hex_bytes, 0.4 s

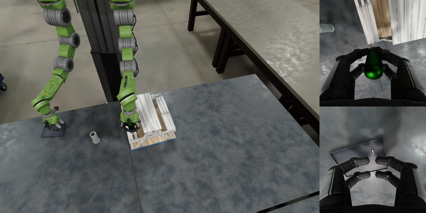R -698 1114 691, -1 100 -5, 98 0 -17, 11, tips 18 -14 130, 18 13 131, -18 13 130, -18 -13 130. L -157 909 568, -4 100 -3, 100 4 1, 7, tips 22 11 142, 18 -13 143, -18 -6 141, -18 11 142. Base. Camera 1909, 0 78 62, 100 0 0

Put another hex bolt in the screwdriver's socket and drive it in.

800800800800800800E9E8008008008008008008008008008008008008047FF824800800800FFF800800800800800800800800800800800800800800800
